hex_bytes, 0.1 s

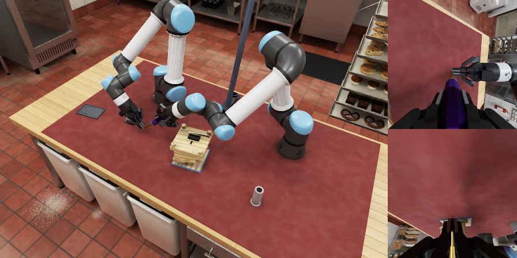R -270 1041 1101, 55 77 -33, 52 -1 85, 3. L -148 932 1028, -62 69 37, -59 -72 36, 30. Camera 1143, 1 70 72, 100 -2 0

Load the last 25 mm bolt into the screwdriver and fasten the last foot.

800800800800800800CE4800800800800800800C31
